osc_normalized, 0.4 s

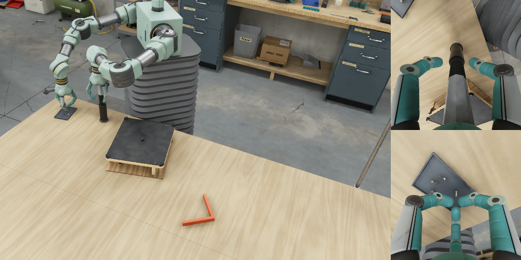R 554 41 31, 0 0 -100, -36 -93 0, 11, tips 0 -14 133, 12 7 133, -12 7 133. L 384 180 148, 0 0 -100, -71 -71 0, 56, tips 0 35 147, 32 -18 146, -31 -18 147. Base. Camera 601 1750 1162, -35 -71 -61, -92 39 8

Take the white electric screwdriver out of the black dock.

[0.000, 0.000, 0.000, 0.000, 0.000, 0.000, 0.84, 0.000, 0.000, 0.000, 0.000, 0.000, 0.000, 0.000, 0.000, 0.000, -0.001, -0.001, -0.002, 0.000, 0.000, 0.000, 0.44, 0.000, -0.036, 0.000, -0.026, 0.014, 0.000, 0.033, 0.021, 0.000, 0.000, 0.000, 0.000]
